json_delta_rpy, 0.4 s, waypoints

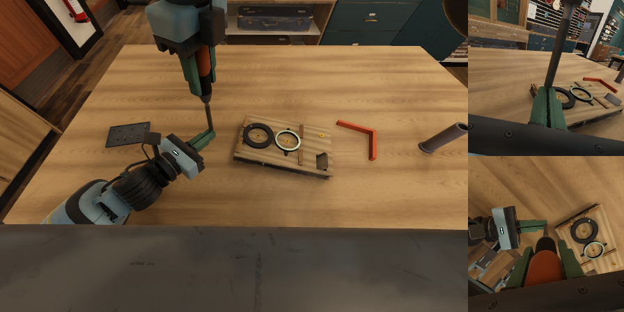R 479 63 292, 1 1 -100, 86 -51 0, 37. L 473 69 139, 77 -64 -9, -64 -77 -1, 2. Base. Camera 197 1 488, 51 1 -86, 1 -100 0

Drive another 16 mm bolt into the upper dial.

{"right": {"position": {"x": -0.5, "y": -0.1, "z": -1.7}, "rotation": {"roll": -0.1, "pitch": 0.2, "yaw": 0.0}, "grip": 0.00}, "left": {"position": {"x": 0.7, "y": 0.2, "z": -1.1}, "rotation": {"roll": -0.1, "pitch": -0.1, "yaw": 0.1}, "grip": 0.00}, "base": {"forward": 0.0, "left": -0.1, "turn_left": 0.0}}
